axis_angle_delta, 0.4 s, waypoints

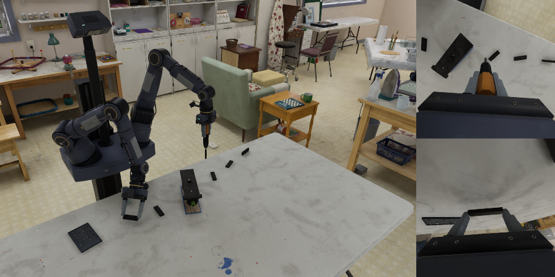R 466 -80 50, 49 -50 -71, 77 63 9, 74. L 401 400 303, 0 0 -100, -25 97 0, 28. Base. Camera 1545 -437 1081, -70 52 -50, 59 81 1

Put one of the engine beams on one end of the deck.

right position: 0.2 0.9 5.4; rotation: 0.55 -0.52 -0.65 28.8; gripper: 6.0
left position: 0.0 0.0 0.1; rotation: 0.96 -0.29 0.01 0.1; gripper: 0.0
base: 0.0 0.0 0.0
